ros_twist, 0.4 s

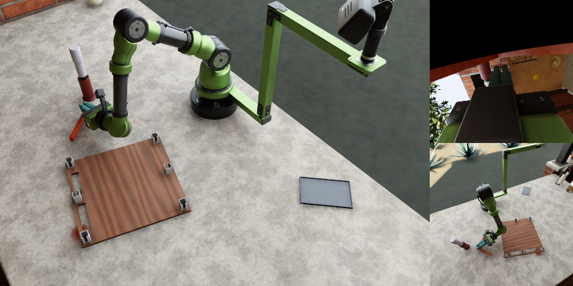R 390 -208 52, 13 -96 -24, 99 13 0, 6. Camera 659 857 970, -41 -54 -74, -79 61 0

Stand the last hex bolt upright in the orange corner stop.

twist: {linear: {x: 0.003, y: -0.001, z: -0.008}, angular: {x: -0.01, y: -0.01, z: -0.01}}
gripper: {position: 0.005}
